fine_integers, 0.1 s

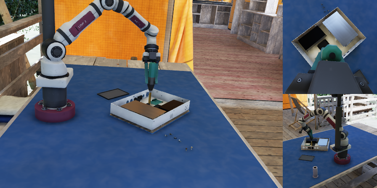R 425 117 140, 4 -47 -88, -100 -7 0, 34. Camera 283 -1167 557, 7 93 -35, 100 -5 8
42474,11744,13969,20256,-18814,5080,3402

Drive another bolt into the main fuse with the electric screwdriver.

42475,11740,13801,20240,-18847,5082,46
